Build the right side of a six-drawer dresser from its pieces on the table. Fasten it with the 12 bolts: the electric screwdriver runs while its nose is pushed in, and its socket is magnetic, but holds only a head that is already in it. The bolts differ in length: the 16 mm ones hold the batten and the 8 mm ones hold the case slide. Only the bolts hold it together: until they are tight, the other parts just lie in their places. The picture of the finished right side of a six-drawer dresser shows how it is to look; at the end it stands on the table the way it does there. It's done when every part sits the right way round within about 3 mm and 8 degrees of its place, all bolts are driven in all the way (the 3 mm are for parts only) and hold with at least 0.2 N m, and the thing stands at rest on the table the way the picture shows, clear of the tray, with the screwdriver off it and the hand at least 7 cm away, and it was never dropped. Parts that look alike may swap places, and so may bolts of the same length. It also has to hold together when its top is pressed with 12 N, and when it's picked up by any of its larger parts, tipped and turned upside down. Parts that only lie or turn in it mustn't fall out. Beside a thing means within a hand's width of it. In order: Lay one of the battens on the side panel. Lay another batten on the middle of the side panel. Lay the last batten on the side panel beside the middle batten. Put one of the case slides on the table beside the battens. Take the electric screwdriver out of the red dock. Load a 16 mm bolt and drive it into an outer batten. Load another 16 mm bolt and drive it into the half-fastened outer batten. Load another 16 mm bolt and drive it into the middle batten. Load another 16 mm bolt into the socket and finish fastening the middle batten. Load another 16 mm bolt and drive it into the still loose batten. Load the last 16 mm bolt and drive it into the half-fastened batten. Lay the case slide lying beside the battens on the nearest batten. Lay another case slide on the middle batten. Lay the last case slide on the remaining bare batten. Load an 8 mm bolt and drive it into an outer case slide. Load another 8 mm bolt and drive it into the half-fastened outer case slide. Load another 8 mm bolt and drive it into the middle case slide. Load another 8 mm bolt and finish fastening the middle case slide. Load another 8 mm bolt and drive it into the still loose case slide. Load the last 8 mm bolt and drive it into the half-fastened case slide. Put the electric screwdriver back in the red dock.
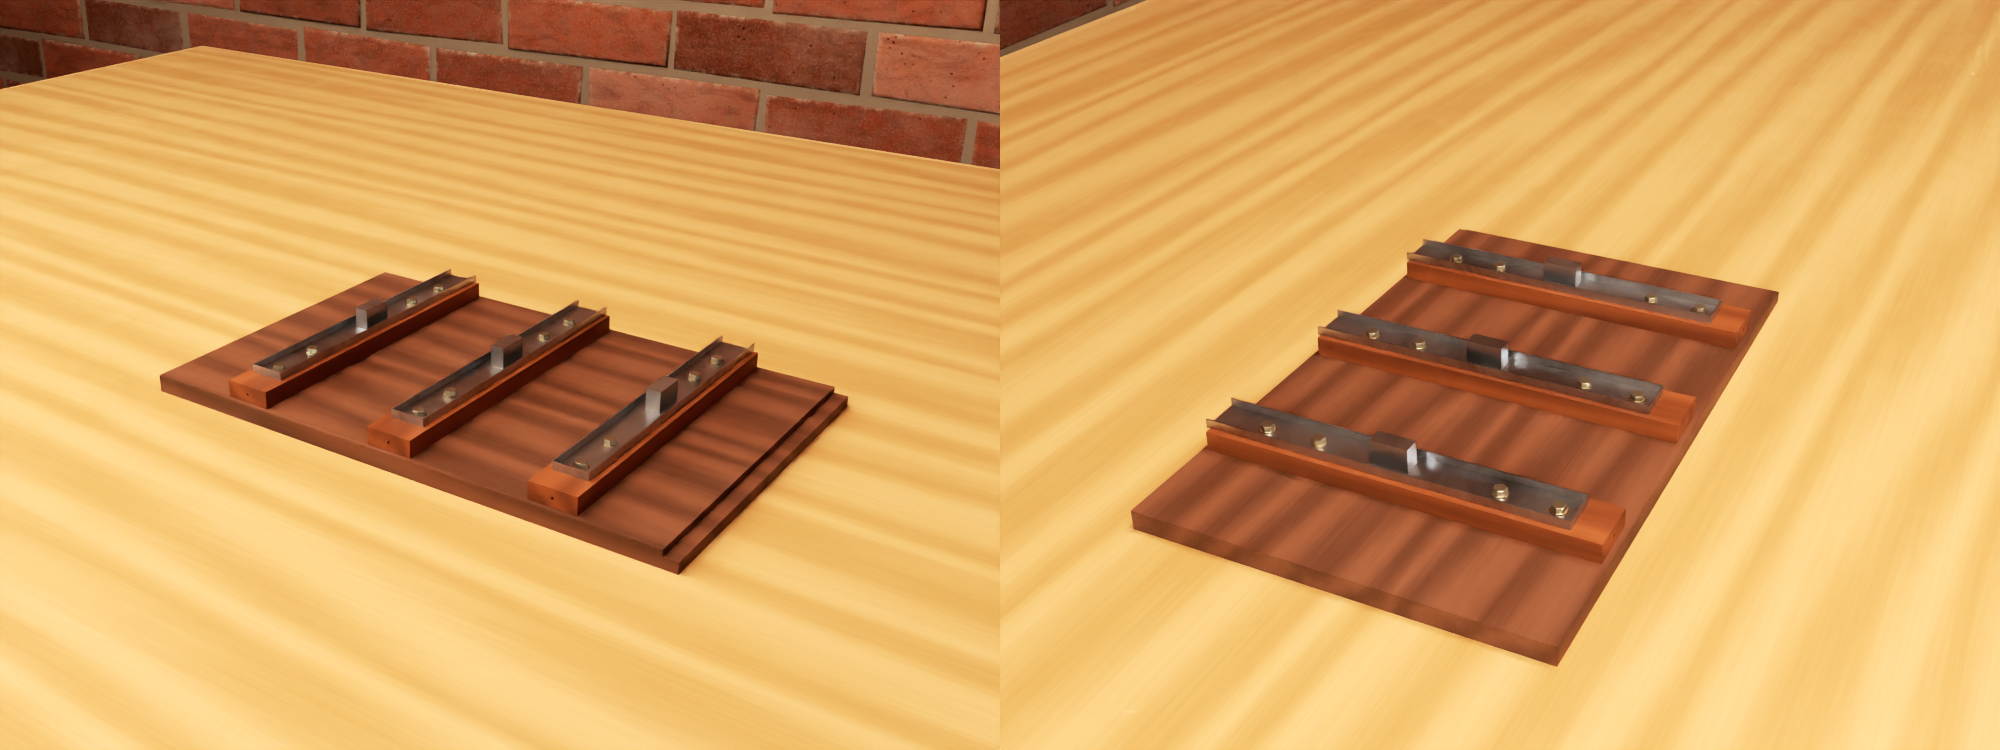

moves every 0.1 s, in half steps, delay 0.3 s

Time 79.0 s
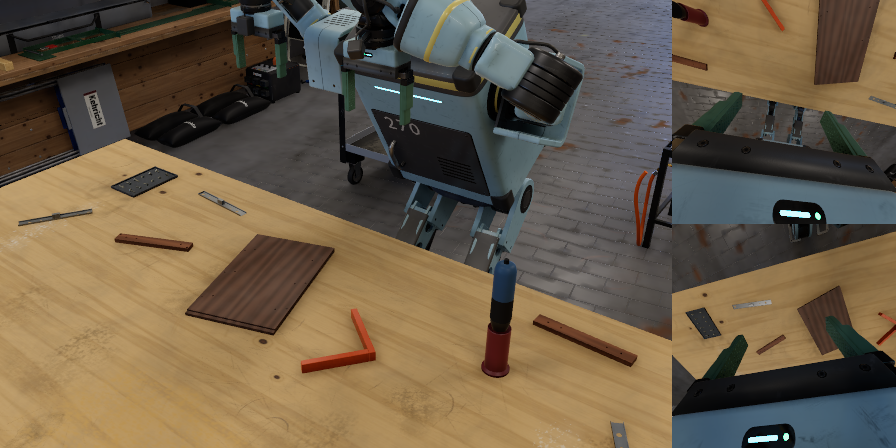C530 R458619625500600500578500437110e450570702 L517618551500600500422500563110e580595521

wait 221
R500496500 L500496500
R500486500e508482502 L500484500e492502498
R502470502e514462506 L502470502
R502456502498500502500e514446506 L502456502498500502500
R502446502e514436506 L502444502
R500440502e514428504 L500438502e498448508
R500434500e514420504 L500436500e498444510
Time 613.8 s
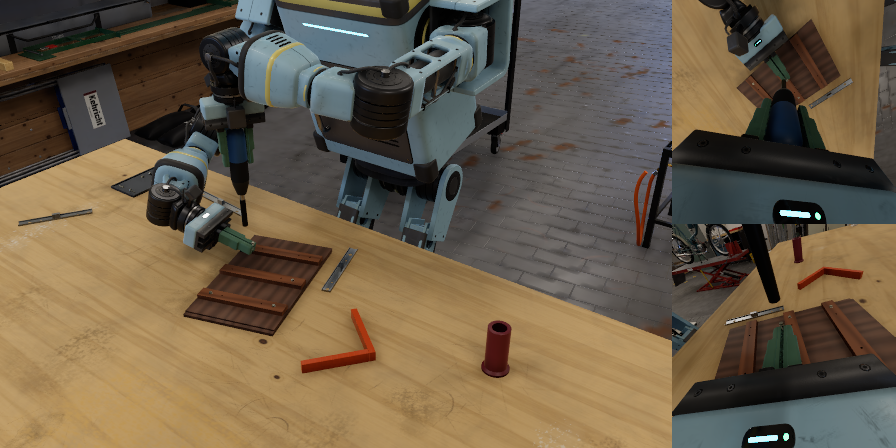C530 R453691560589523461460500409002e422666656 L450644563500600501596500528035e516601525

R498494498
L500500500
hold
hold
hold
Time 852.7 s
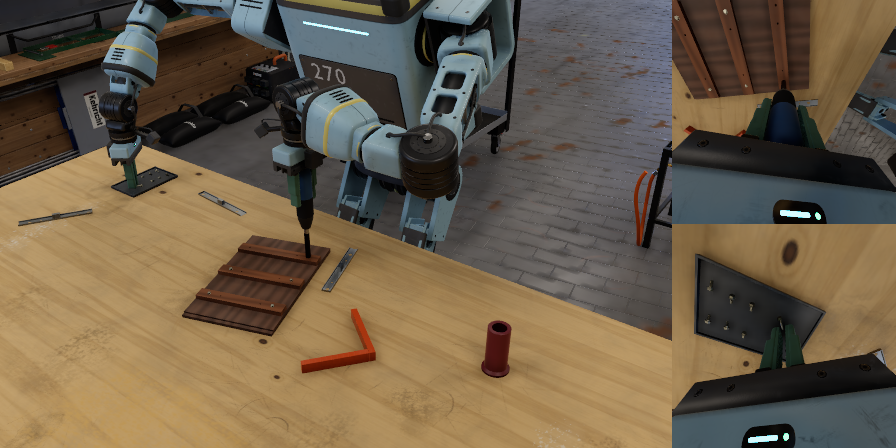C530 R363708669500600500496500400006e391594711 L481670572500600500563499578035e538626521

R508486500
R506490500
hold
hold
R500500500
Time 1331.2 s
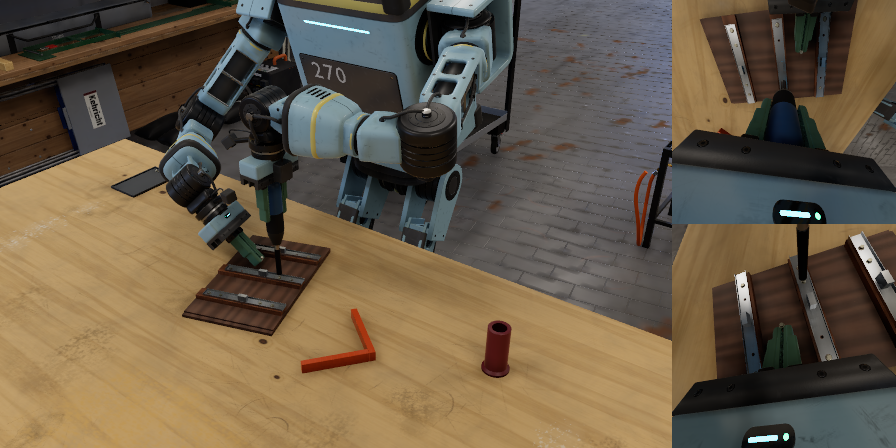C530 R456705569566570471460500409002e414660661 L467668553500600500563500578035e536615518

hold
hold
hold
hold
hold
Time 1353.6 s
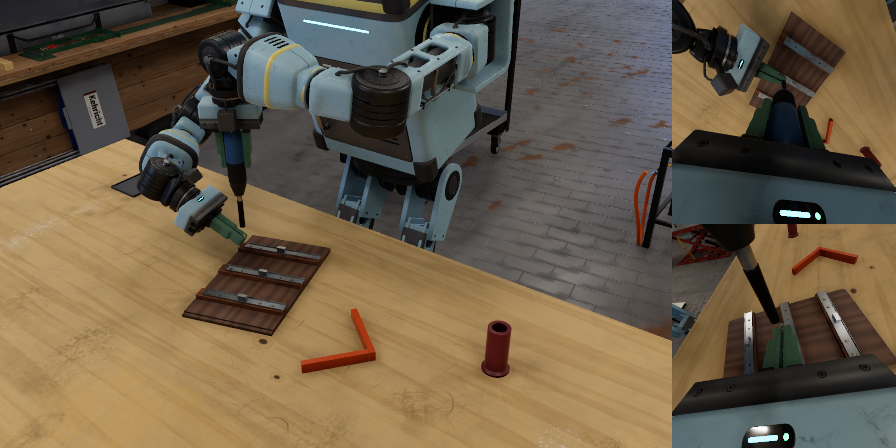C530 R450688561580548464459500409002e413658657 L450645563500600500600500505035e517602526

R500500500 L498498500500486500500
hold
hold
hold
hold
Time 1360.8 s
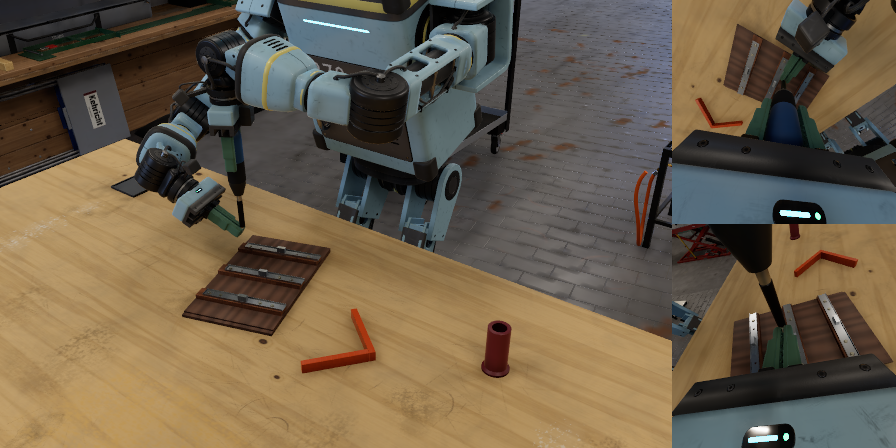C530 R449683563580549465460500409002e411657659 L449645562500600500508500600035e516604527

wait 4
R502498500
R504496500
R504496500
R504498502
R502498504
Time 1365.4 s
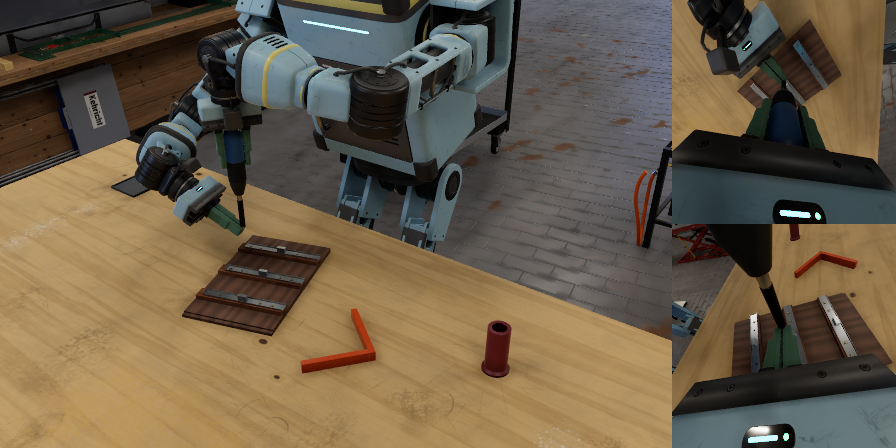C530 R449682563580549465460500409001e411657659 L450645563500600500595500532035e516602526

hold
R500500500500500500509
R498500502
R492498506 L500498500
R480496512502502500500
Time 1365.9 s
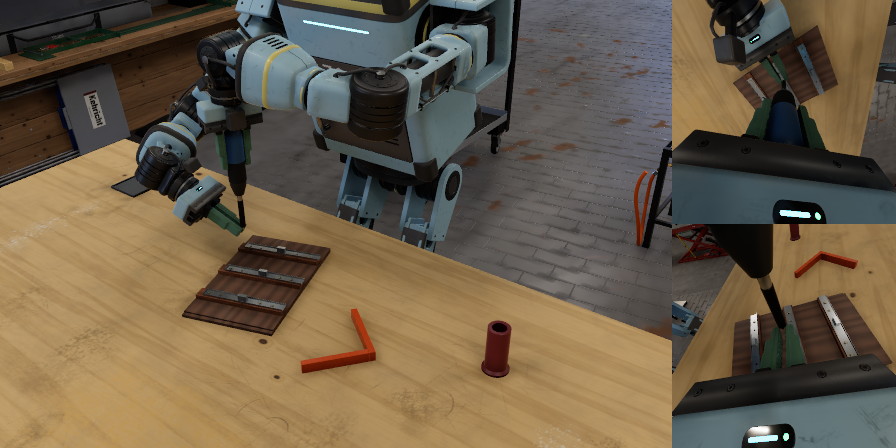C530 R449682563580549465460500409015e411657659 L450645563500600500590500544035e516602526

R470494520504502500500
R460496533510506502500 L498506500500492500500e500496500
R453500549518510504500 L494516500500484500500
R451504565524514504500 L488532498500472500500
R451510575530516506500e477478566 L486548496500462500500
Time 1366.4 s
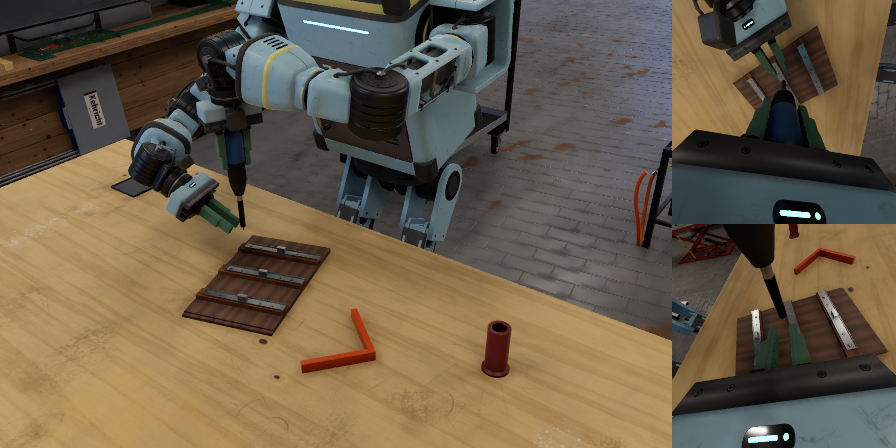C530 R443681567578551465457503410016e408655664 L449646563500600500589500546035e516602526

R453514579532518506500 L484556494500458500500
R455514579532520506500 L486558492500460500500
R455514579534522508500 L490550496500470500500
R453512581532524508500 L494536496500484500500
R455510581530524508500 L498522498500494500500
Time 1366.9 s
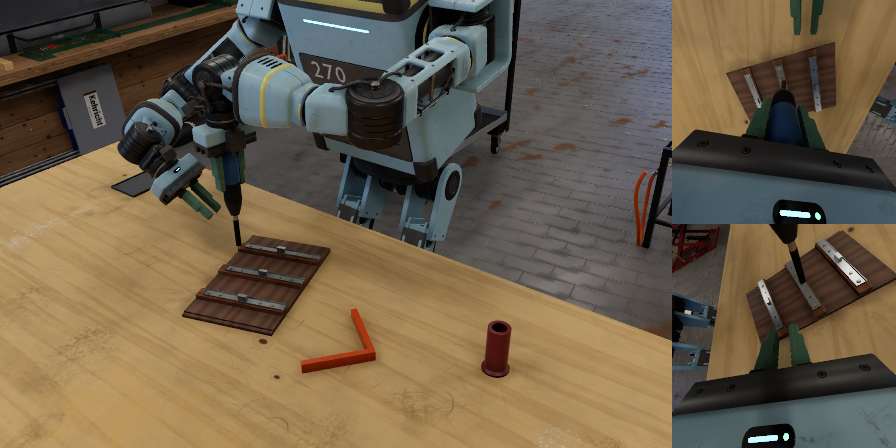C530 R430683588570564468442524422016e401648682 L446659562500600501569499573035e515609528

R455512583530524510500 L500514500
R453512583530526510500 L500506502
R455512581528528508500 L502502502
R455514581528528510500
R453514581526528510500 L500498500
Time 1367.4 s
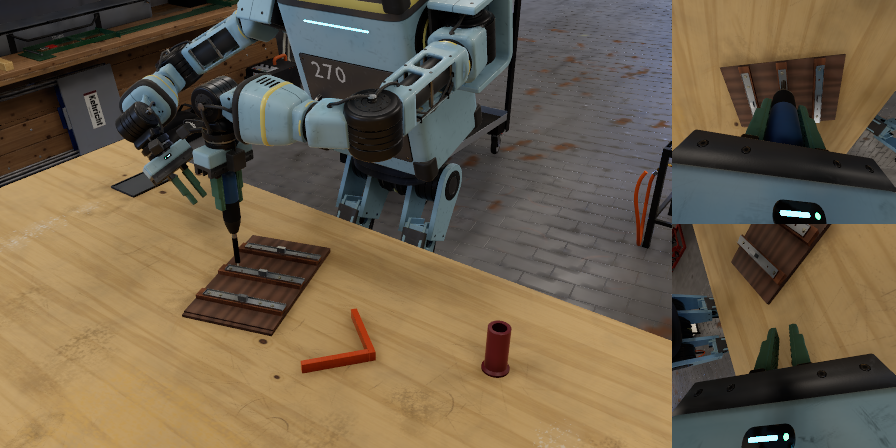C530 R418687611557578474424538447016e398635701 L445666561500600500563499578035e515613529

R451512583526530512500
R453512583524530512500
R455512583522530512500
R455510585522530512500
R451512585522532512500
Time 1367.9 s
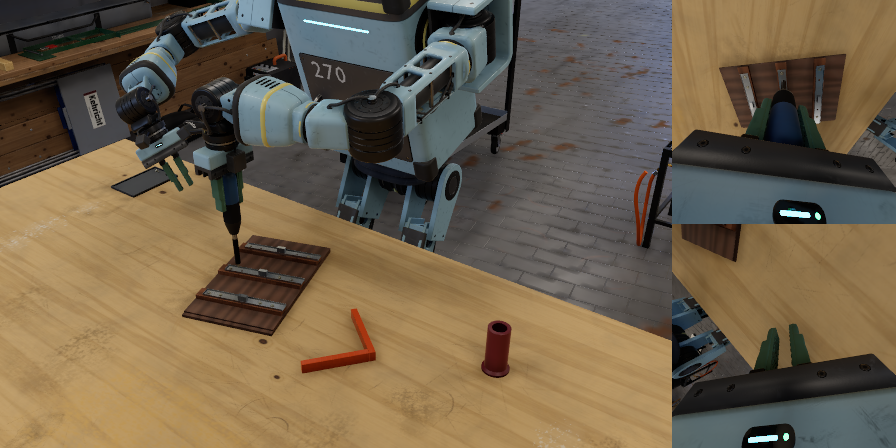C530 R405690633542589481410538481016e397617716 L445666561500600501563499578035e515613529

R449512585520534514500
R451512585518534514500
R455512581516532514500
R455512581516532516500
R453512581516534516500
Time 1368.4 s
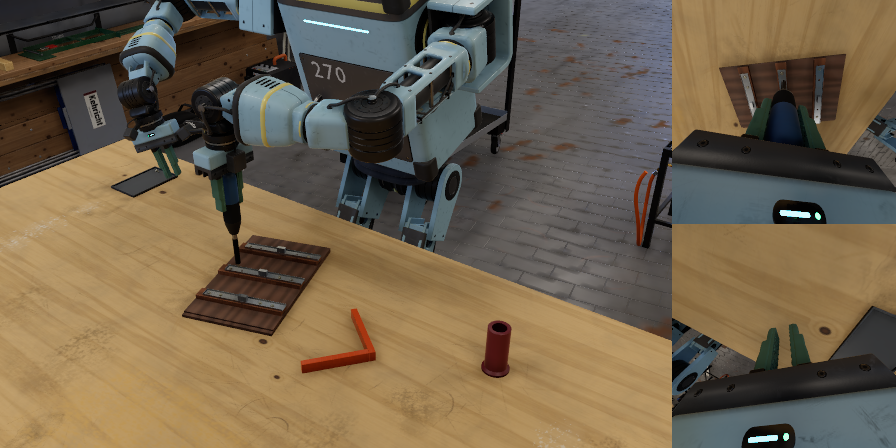C530 R393693657526596488405527516016e398595722 L445666561500600501563499578035e515613529

R451512581514534516500
R453512581512534516500
R455514573510532516500
R461518563508526514500
R473522546506518510500
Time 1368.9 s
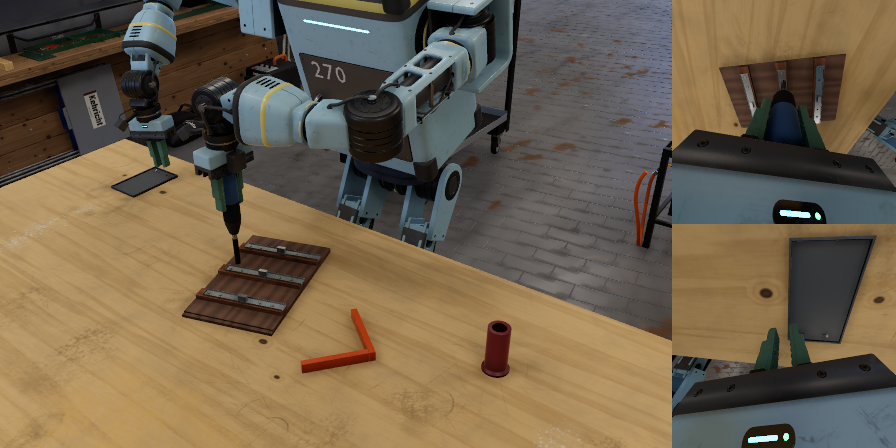C530 R380697679509600496413510548016e400581722 L445666561500600501563499578035e515613529

R482526530504512506500
R494522512502506504500
R500516502502502502500
hold
R500502500
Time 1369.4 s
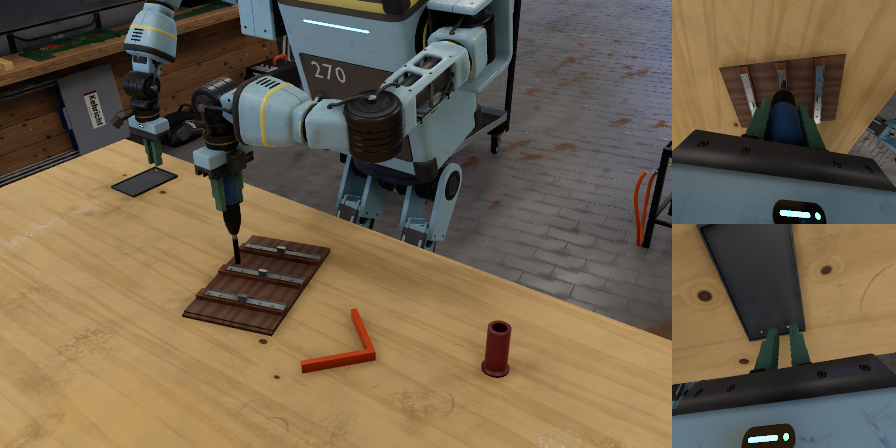C530 R374703690500600500422500562016e399582722 L445666561500600500563499578035e515613529

hold
hold
hold
hold
hold
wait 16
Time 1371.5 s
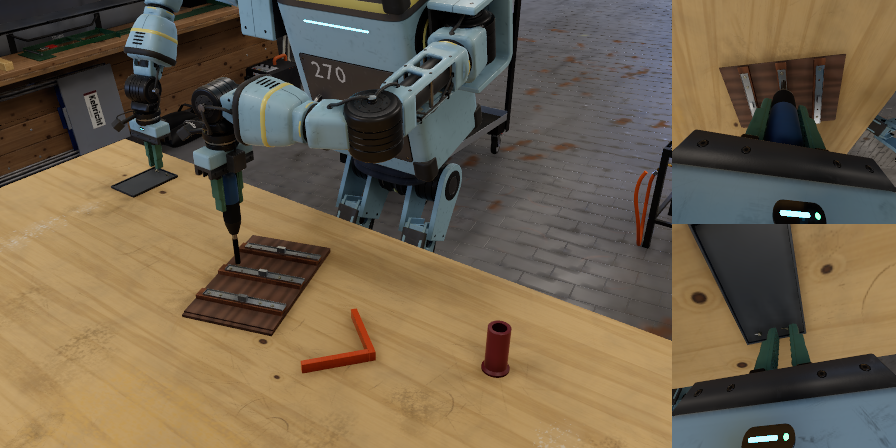C530 R374704690500600500422500562016e399583722 L445666561500600500563499578035e515613529

hold
hold
hold
hold
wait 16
L502498500
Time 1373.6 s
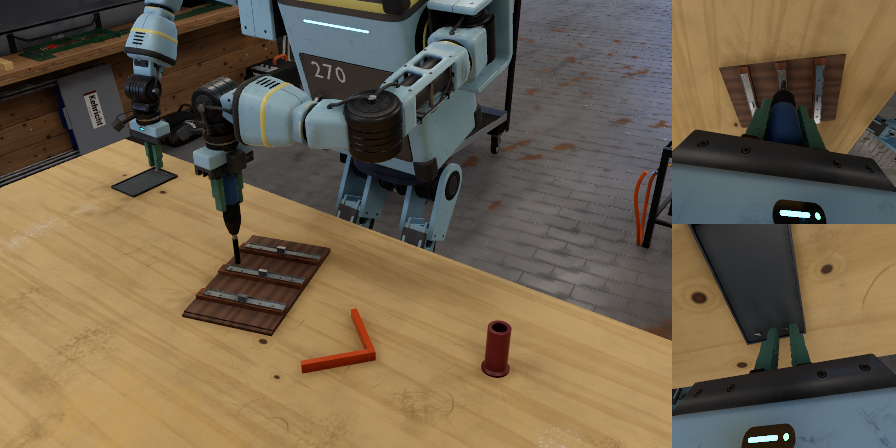C530 R374704690500600500422500562016e399583722 L445666561500600500563499578035e515613529

L506500496
L508502494
L506502494
L504504496
L504504498
L502504500
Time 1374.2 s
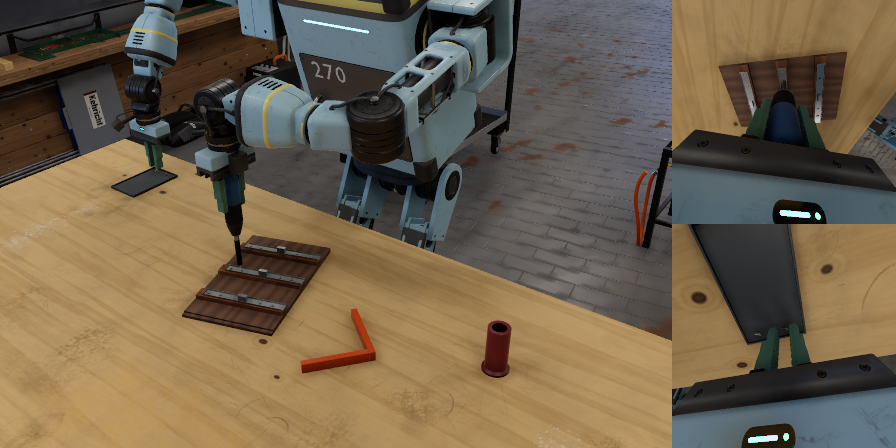C530 R374704690500600500422500562016e399583722 L446667560500600501563499578035e516614528

L500504500
L500504500
hold
hold
hold
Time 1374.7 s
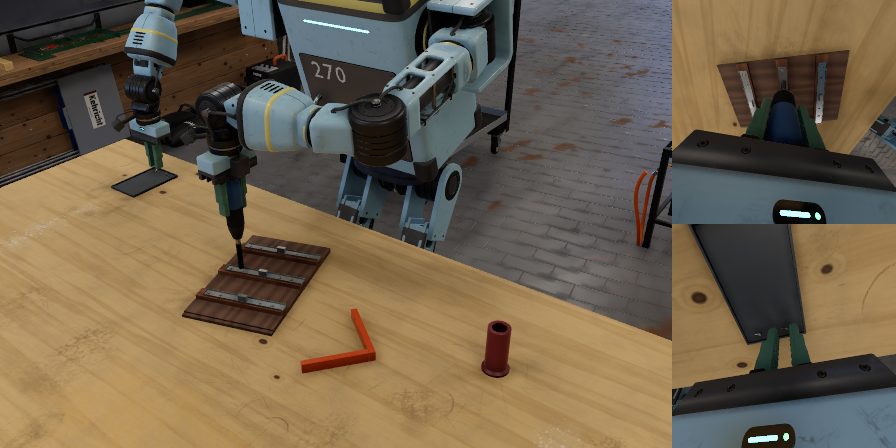C530 R374704690500600500422500562016e399583722 L447669560500600501563499578035e517615528

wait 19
L504502502
L504506504
L498504500
L492504496
L500504496
L508504500
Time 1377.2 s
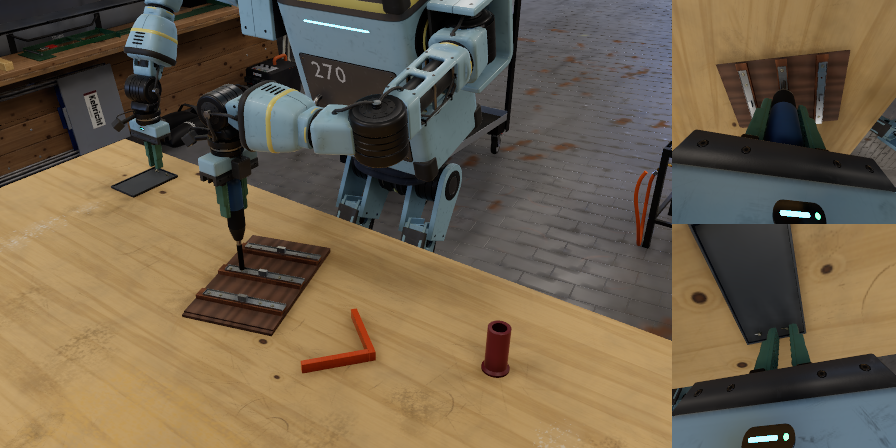C530 R374704690500600500422500562016e399583722 L447669560500600500563500578035e517615528

L502502504
L494502506
L496502500
L502502494
L504502500
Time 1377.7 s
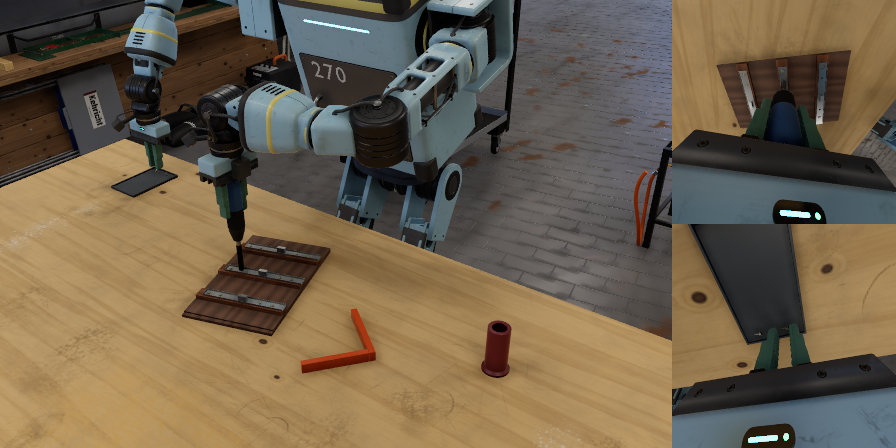C530 R374704690500600500422500562016e399583722 L447670560500600500563500578035e517615528

L502502506
L496502502
L494502496
L496502494
hold
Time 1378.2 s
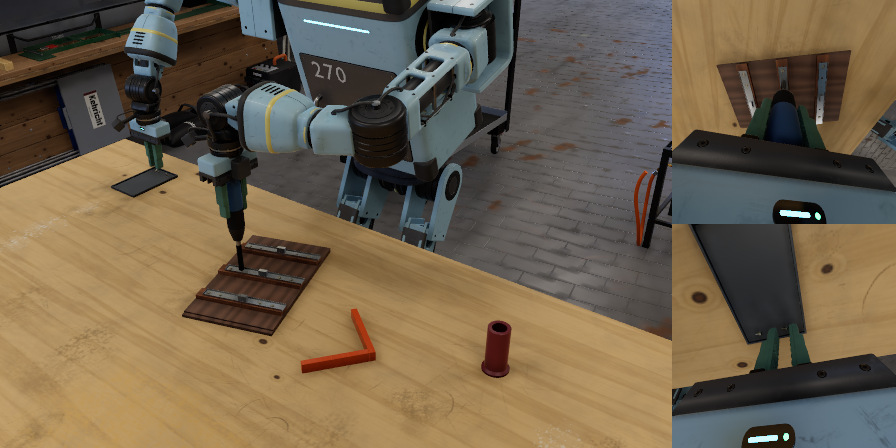C530 R374704690500600500422500562016e399583722 L446670560501600500563500578035e516615529

L498502498
hold
hold
hold
hold
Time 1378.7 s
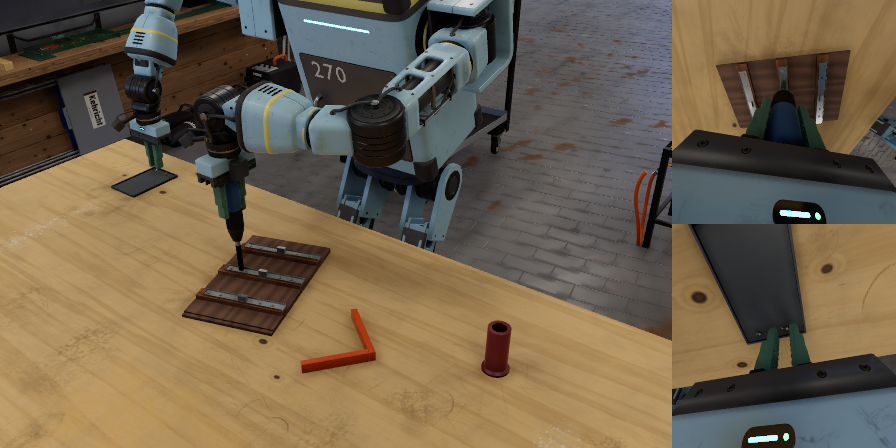C530 R374704690500600500422500562016e399583722 L446670560501600501563498578035e516615529

hold
hold
hold
hold
hold
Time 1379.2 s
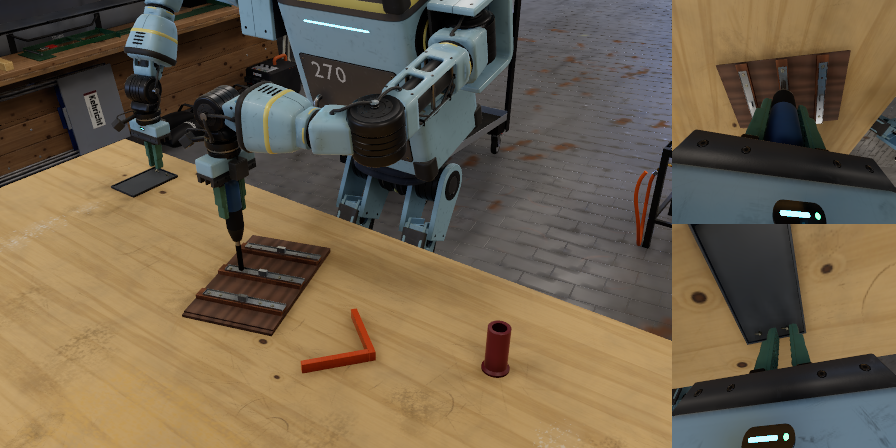C530 R374704690500600500422500562016e399583722 L446670560501600501563498578035e516615529

hold
hold
hold
hold
hold
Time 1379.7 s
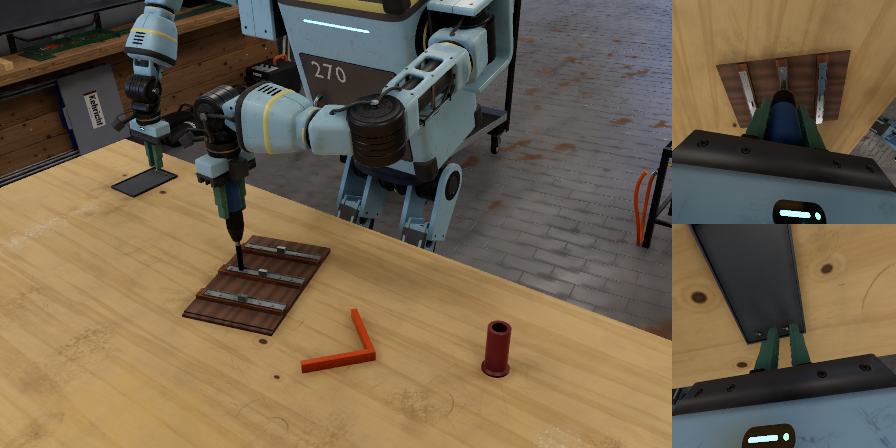C530 R374704690500600500422500562016e399583722 L446670560501600501563498578035e516615529

hold
hold
hold
hold
hold
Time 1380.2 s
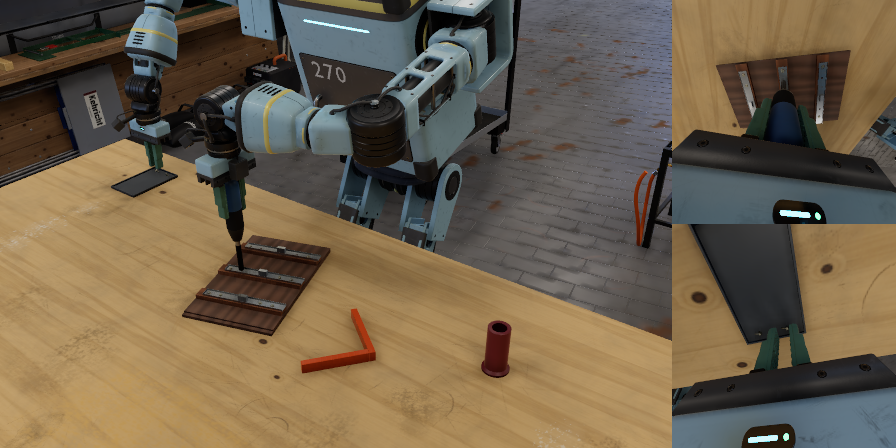C530 R374704690500600500422500562016e399583722 L446670560501600501563499578035e516615529

hold
hold
hold
hold
hold
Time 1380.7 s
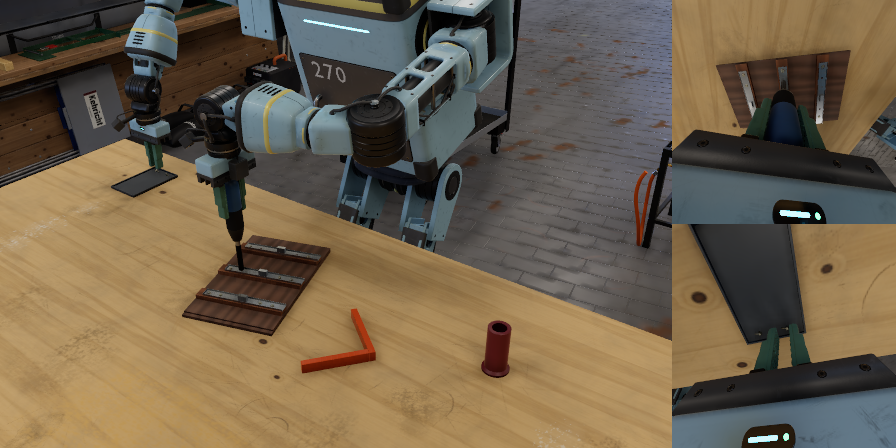C530 R374704690500600500422500562016e399583722 L446670560501600501563498578035e516615529

hold
hold
L500502502
L504502506
L506502506
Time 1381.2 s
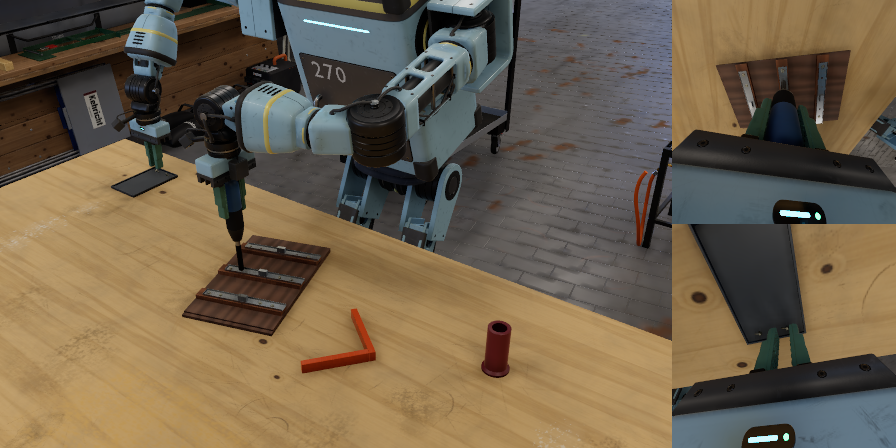C530 R374704690500600500422500562016e399583722 L446670560501600501563499578035e516615529

hold
hold
hold
hold
hold
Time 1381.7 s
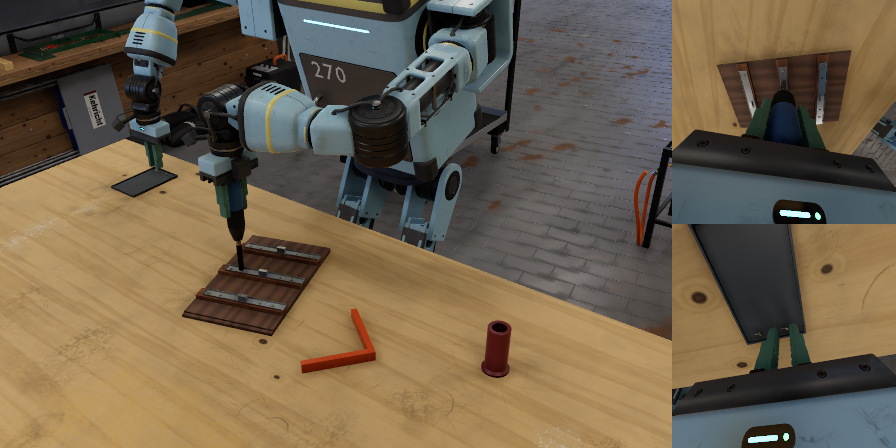C530 R374704690500600500422500562016e399583722 L447670560500600499563501578035e517615528

hold
hold
hold
hold
hold
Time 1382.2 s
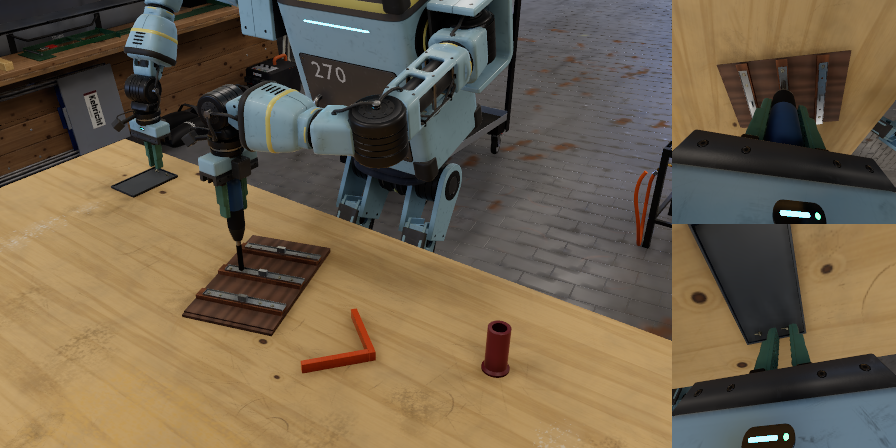C530 R374704690500600500422500562016e399583722 L447670560500600499563501578035e517615528

hold
hold
hold
hold
hold
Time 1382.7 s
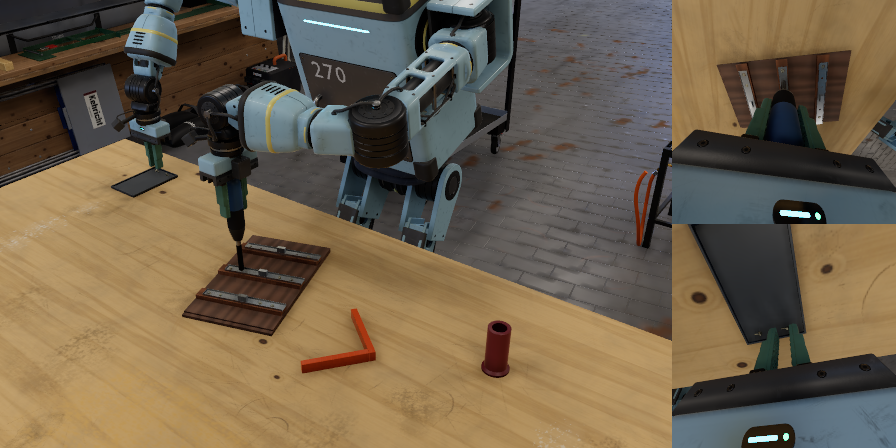C530 R374704690500600500422500562016e399583722 L447670560500600499563501578035e517615528

hold
hold
hold
hold
hold
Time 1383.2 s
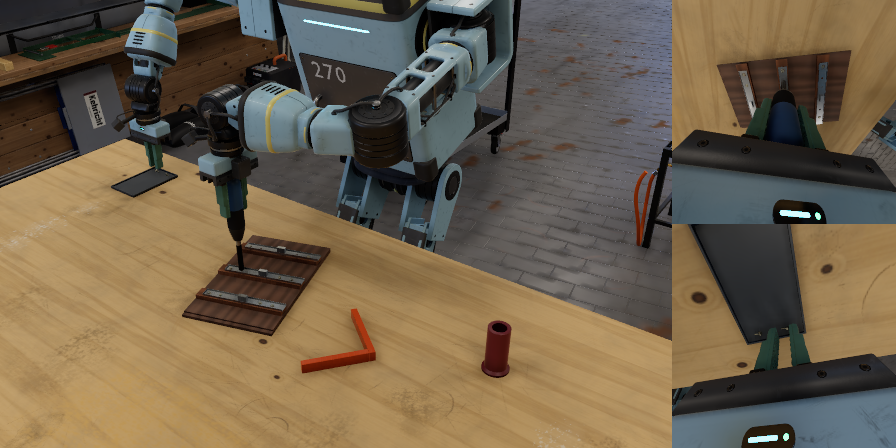C530 R374704690500600500422500562016e399583722 L447670560500600499563501578035e517615528

hold
hold
hold
hold
hold
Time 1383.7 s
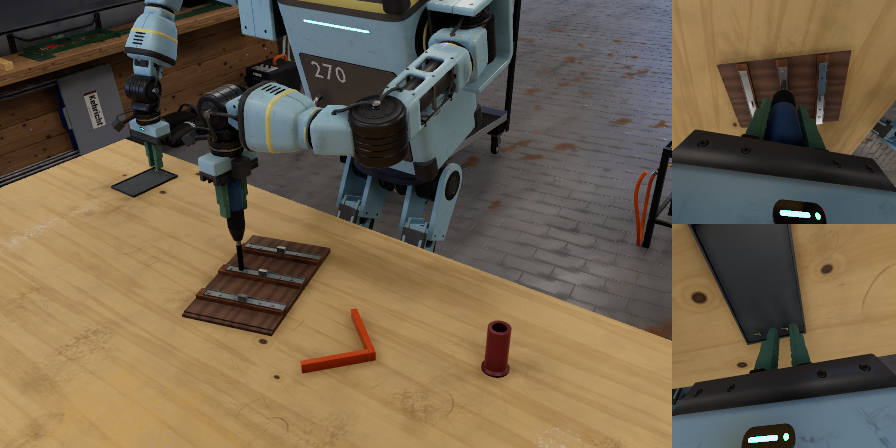C530 R374704690500600500422500562016e399583722 L447670560500600499563501578035e517615528

hold
hold
hold
L500502502
L500502498
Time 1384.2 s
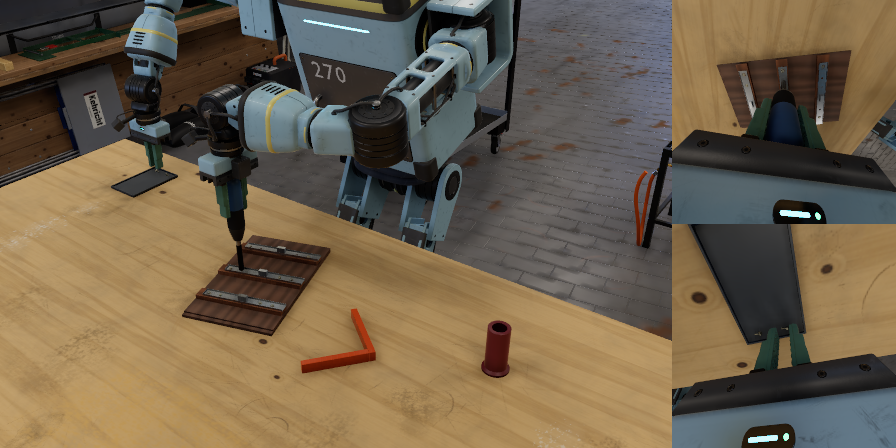C530 R374704690500600500422500562016e399583722 L447670560500600499563501578035e517615528

L500504496
hold
L500506498
hold
L502506500
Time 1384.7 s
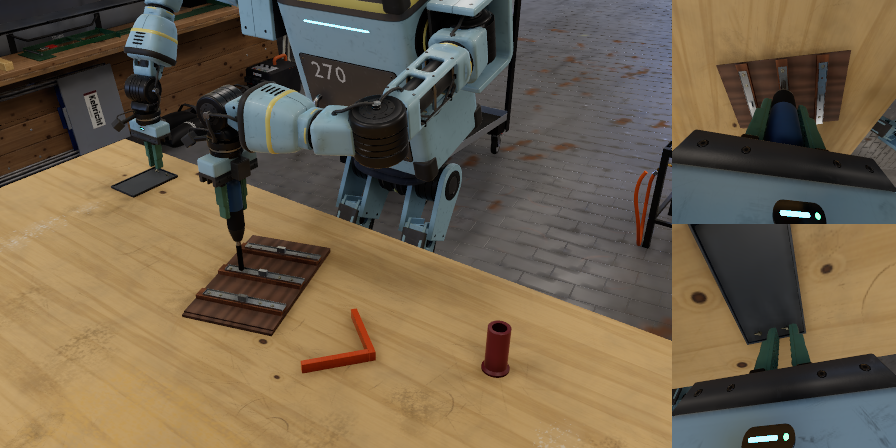C530 R374704690500600500422500562016e399583722 L447670560500600500563500578035e517615528

hold
hold
hold
hold
hold
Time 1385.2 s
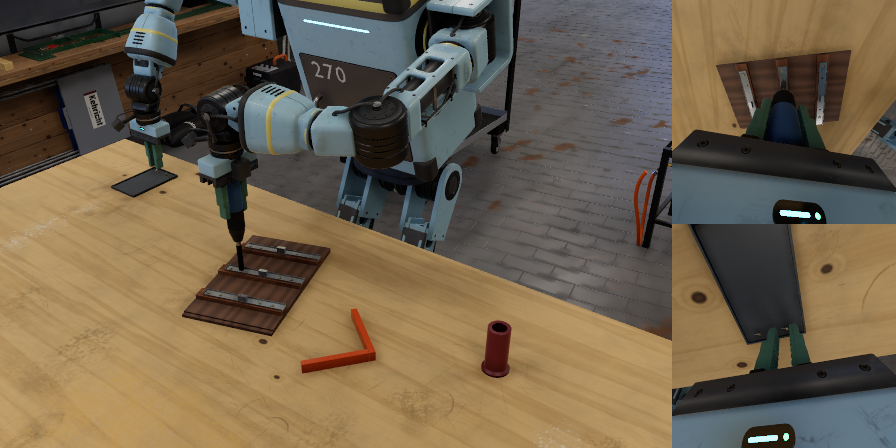C530 R374704690500600500422500562016e399583722 L447670560500600500563500578035e517616528

hold
hold
hold
L500506500
L500508500
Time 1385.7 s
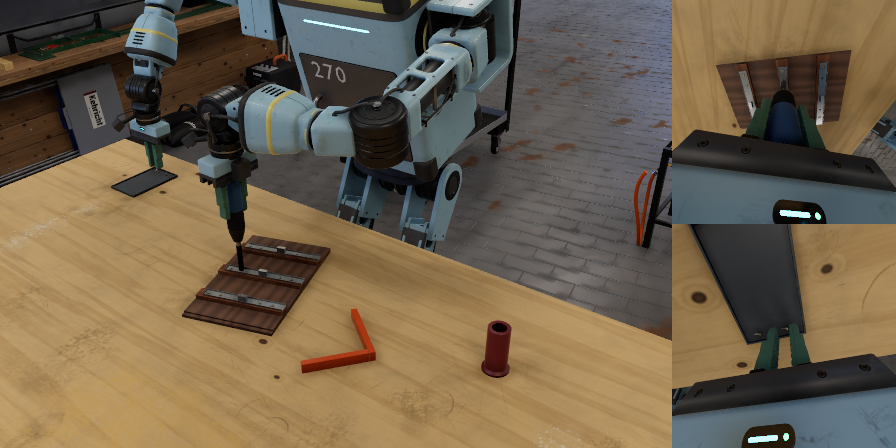C530 R374704690500600500422500562016e399583722 L447670560500600500563500578035e517616528

hold
hold
hold
hold
hold
